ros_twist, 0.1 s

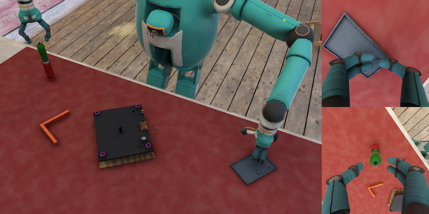R 381 -497 229, 0 0 -100, -75 66 0, 56, tips 0 -37 145, 12 36 147, -12 36 147. L 408 541 27, 0 0 -100, -99 -15 0, 8, tips 0 13 129, 12 -12 131, -12 -12 131. Base. Camera 1147 494 918, -64 -31 -70, -44 90 1

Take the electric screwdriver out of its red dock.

right_twist: {linear: {x: 0.000, y: 0.000, z: -0.025}, angular: {x: 0.00, y: 0.00, z: 0.00}}
right_gripper: {position: 0.056}
right_thumb: {thumb_x: 0.000, thumb_y: 0.000, thumb_z: 0.000}
right_index: {index_x: 0.000, index_y: 0.000, index_z: 0.000}
right_middle: {middle_x: 0.000, middle_y: 0.000, middle_z: 0.000}
left_twist: {linear: {x: 0.000, y: 0.000, z: 0.000}, angular: {x: 0.00, y: 0.00, z: 0.00}}
left_gripper: {position: 0.009}
left_thumb: {thumb_x: 0.000, thumb_y: 0.000, thumb_z: 0.000}
left_index: {index_x: 0.000, index_y: 0.000, index_z: 0.000}
left_middle: {middle_x: 0.000, middle_y: 0.000, middle_z: 0.000}
cmd_vel: {linear: {x: 0.000, y: 0.000}, angular: {z: 0.00}}
